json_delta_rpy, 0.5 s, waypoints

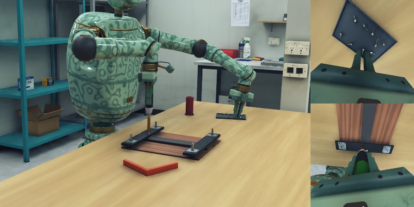R 382 -240 164, 0 0 -100, 34 -94 0, 30. L 591 311 20, -14 -12 -98, 77 62 -19, 10. Base. Camera 1163 -1779 502, -43 88 -20, 90 44 2

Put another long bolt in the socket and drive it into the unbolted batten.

{"right": {"position": {"x": -0.2, "y": 0.0, "z": 0.9}, "grip": 0.00}, "left": {"position": {"x": -0.5, "y": 0.6, "z": -3.8}, "rotation": {"roll": 0.0, "pitch": -0.1, "yaw": 0.0}}}
